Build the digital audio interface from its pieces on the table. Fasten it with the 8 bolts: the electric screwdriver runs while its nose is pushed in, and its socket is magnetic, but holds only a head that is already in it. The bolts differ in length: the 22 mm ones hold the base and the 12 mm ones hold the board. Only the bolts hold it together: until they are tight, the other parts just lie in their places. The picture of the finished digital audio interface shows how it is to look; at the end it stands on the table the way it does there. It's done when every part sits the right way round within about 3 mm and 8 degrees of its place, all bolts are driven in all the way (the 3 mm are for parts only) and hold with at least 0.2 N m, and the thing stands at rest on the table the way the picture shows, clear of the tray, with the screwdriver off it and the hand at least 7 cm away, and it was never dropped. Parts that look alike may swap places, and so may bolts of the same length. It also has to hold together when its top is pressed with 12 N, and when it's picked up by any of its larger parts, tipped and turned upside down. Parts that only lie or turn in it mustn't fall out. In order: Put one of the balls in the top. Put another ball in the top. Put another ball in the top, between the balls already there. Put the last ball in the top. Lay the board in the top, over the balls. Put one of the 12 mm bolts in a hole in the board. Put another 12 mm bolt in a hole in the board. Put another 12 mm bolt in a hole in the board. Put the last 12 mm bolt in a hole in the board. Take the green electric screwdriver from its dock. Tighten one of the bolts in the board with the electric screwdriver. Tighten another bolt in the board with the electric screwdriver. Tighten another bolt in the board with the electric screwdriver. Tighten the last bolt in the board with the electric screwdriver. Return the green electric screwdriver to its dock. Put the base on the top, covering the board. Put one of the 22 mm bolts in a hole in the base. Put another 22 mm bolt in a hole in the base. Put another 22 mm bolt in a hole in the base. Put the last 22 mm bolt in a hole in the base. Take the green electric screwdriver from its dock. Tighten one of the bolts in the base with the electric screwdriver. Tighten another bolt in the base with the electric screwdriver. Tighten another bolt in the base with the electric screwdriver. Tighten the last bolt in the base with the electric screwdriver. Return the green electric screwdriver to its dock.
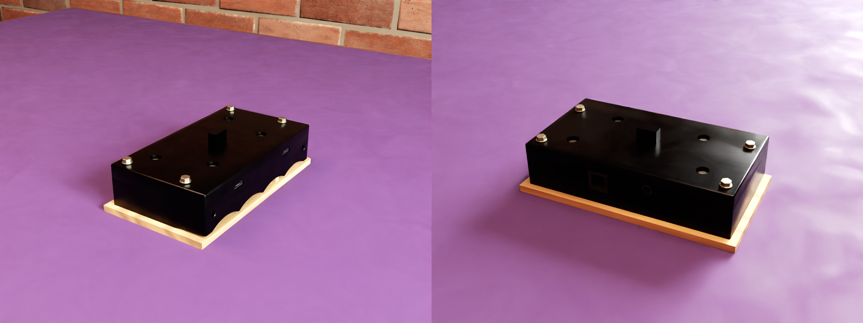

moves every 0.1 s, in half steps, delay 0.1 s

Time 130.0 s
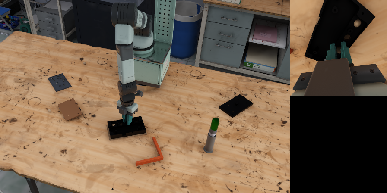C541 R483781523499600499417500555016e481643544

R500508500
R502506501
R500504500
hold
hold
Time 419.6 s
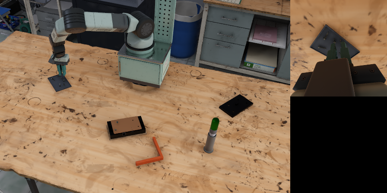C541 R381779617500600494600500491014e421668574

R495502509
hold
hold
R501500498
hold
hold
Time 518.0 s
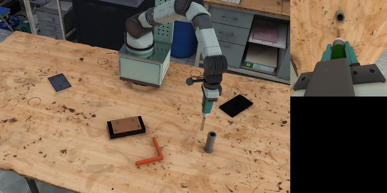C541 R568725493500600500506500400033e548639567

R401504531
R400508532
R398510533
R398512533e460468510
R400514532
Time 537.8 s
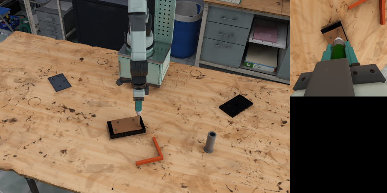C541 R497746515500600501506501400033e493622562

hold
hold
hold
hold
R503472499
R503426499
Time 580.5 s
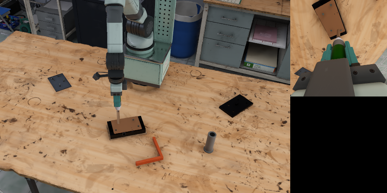C541 R475736511500600500506500400033e472621569

R576510553
R572510553
R558508543500500500500
R541510529
R522514514
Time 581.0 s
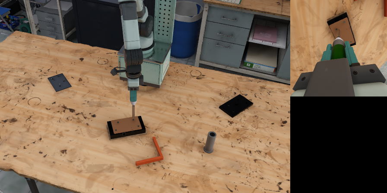C541 R492739523499600500506500400033e482616573

R506512506
hold
R500500500
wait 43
R502498496504500502500
R504498489508500507500
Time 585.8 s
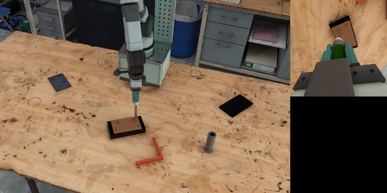C541 R494741525500600500506500400033e483616571

R506500481516500513500
R508504473523500517500
R506508472523500517500
R505514482516500513500
R501512494
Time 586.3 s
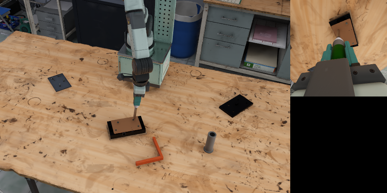C541 R495742519489598515505516401033e488622562

hold
R500500500500500500500
hold
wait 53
R500502500
R500506500
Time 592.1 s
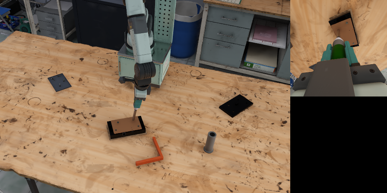C541 R495744519486597518505519402033e489625559

R499508502
R499508502
hold
R499506502
hold
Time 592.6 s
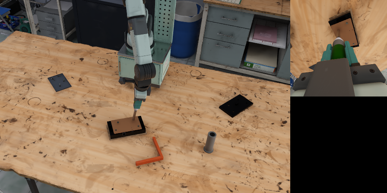C541 R495745518485597518505519402033e489625558

hold
hold
hold
hold
R500504500
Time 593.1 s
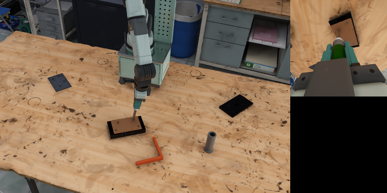C541 R495745519485597518505519402033e489625558

hold
hold
hold
hold
hold
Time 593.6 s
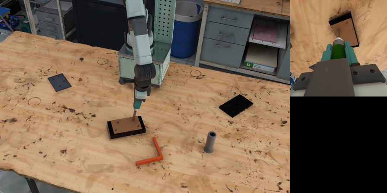C541 R495745519485597518505519402033e489625558

hold
hold
hold
hold
hold
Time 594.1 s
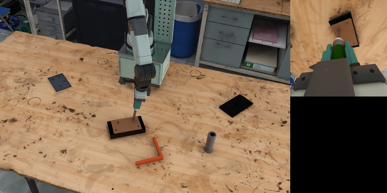C541 R495745519485597518505519402033e489625558

hold
hold
hold
R499502502
R493502508494500494500
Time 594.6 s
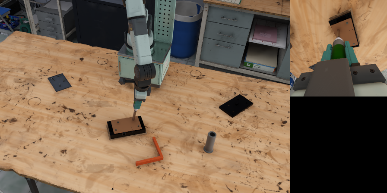C541 R495745519485597518505519402033e489625558

R490504515489500492500
R489502517488500489500
R489502517487500491500
R489504517487500491500
R489504517488500489500
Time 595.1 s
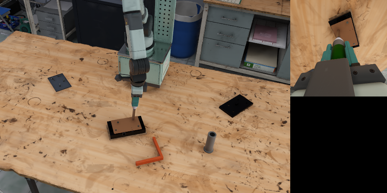C541 R493745522492599508506509401033e486621564

R487504516488500489500
R491506513489500492500
hold
R499506502
hold
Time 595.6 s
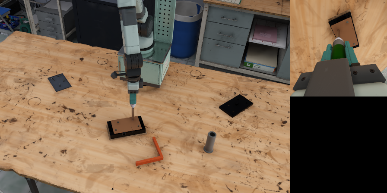C541 R490745525499600500507500400033e481618569

hold
hold
hold
R499508502
R500506500
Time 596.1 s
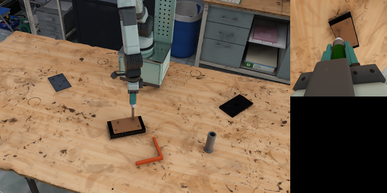C541 R490745525499600500506500400033e481618569

hold
R499506502
hold
R500506500
R500506500
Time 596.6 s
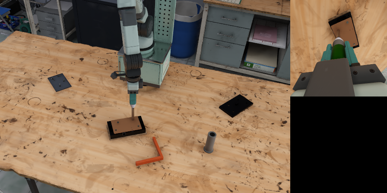C541 R490746525499600500506500400033e481619569

hold
hold
hold
R499508502
hold
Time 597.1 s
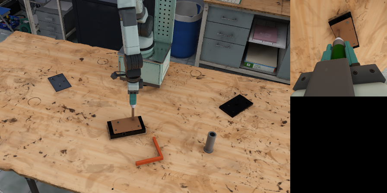C541 R490746525499600500507500400033e481619568

hold
hold
hold
hold
hold
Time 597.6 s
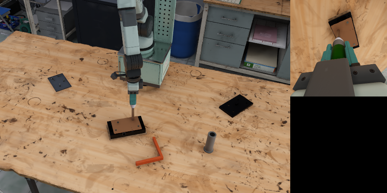C541 R490746525499600500507500400033e481619568

hold
hold
R500508500
hold
R499506502
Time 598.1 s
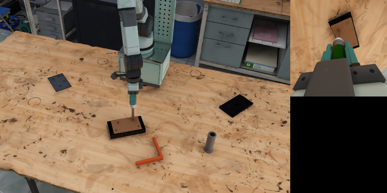C541 R490746525499600500506501400033e481619568

hold
hold
hold
hold
hold
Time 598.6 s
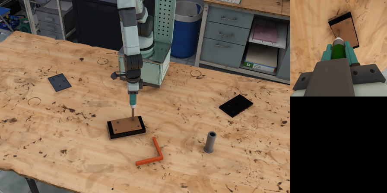C541 R490746525499600500507500400033e481619568

hold
hold
hold
Re475508496
hold
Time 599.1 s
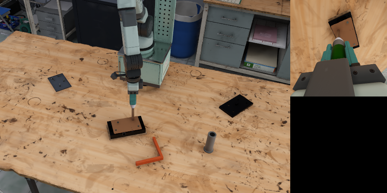C541 R490746525499600500507500400033e481619568

hold
hold
hold
hold
hold
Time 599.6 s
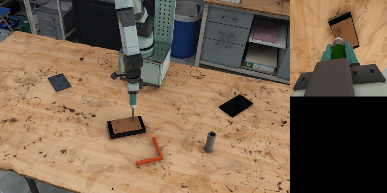C541 R490746525499600500506500400033e478619568

hold
hold
hold
R500502500
R500464500
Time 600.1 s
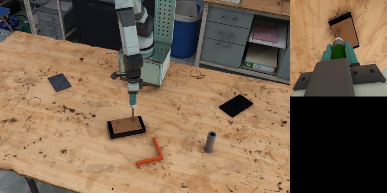C541 R490746525499600500506500400033e478619568

R502424501
R502430501
hold
hold
hold
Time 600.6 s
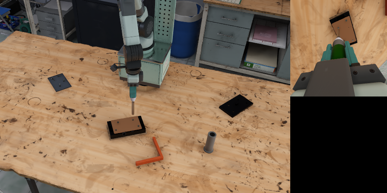C541 R490735525499600500506500400033e479614577

hold
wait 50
R498498499
R489500496
R475504491
R454508484
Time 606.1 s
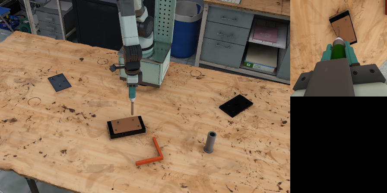C541 R489735525499600500506500400033e478614576

R439510478
R443512480
R455512482
R473514490
R487516495
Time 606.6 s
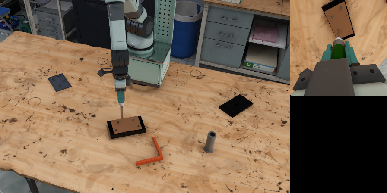C541 R476739520499600500506500400033e471618573

hold
hold
R500498500
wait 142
R505498496503500504500
R509498491506500510500
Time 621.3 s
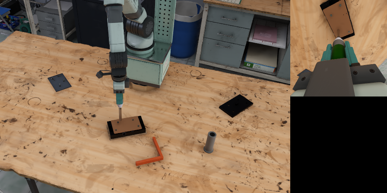C541 R475741520499600500506500400033e470620572

R518502485512500520500
R525504479516500529500
R529508477519500533500
R526512478518500530500
R515516485514500521500
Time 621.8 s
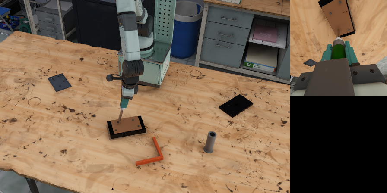C541 R480742515477596513504515401033e481624562

R507514492505500512500
R502508496
hold
hold
hold
R500500500
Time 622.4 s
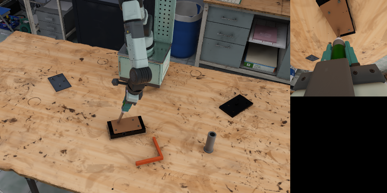C541 R482745513470594517503519402033e487628556

R500500500502500501500
hold
R500498500
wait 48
R499502502
R497504501
R497508501
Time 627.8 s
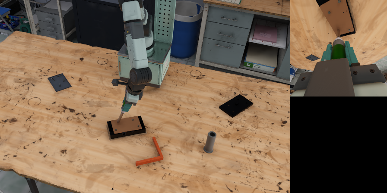C541 R482745513470594518503519402033e487629555

R497508501
R496508503
hold
hold
R499504502
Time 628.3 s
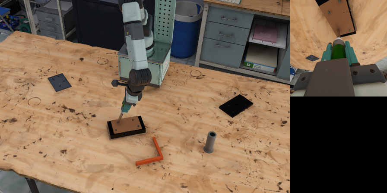C541 R481746514470594518503519402033e486629555

hold
R497506501
hold
hold
hold
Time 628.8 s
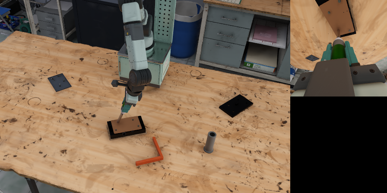C541 R481747514470594518503520402033e486629554

hold
hold
hold
hold
hold
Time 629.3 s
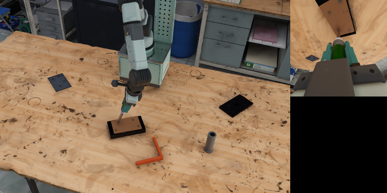C541 R481747514470594518503520402033e486629554

hold
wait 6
R493502505496500495500
R486498508494500490500
R484496509492500486500
R483498511492500486500
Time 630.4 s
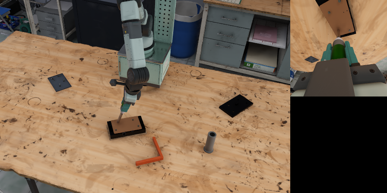C541 R480746514473595516504517402033e484628556

R483498511493500487500
R483498511493500487500
R484498512493500487500
R484500512493500487500
R483500511493500487500
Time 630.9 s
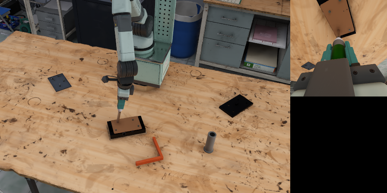C541 R476745517486599508505509401033e476624563

R483500511492500486500
R483500511492500486500
R483500511493500487500
R489500508496500491500
hold
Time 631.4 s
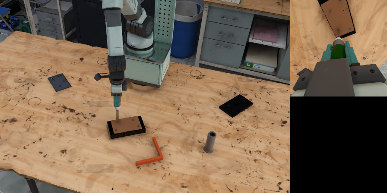C541 R471744520498600501506501400033e468622570

hold
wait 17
R500502500
R500504500
R500506500
hold
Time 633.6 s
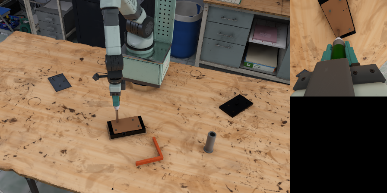C541 R471744520500600500506500400033e467622570

hold
R500506500
hold
hold
R499506502
hold
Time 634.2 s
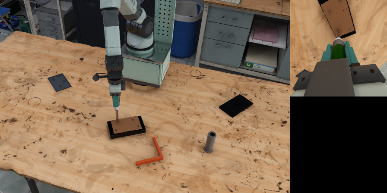C541 R471745520500600500506500400033e466622570

hold
hold
R500506500
hold
hold
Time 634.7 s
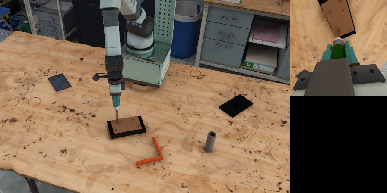C541 R471745520500600500506500400033e466622570

hold
R501506503
hold
R500506500
R500506500
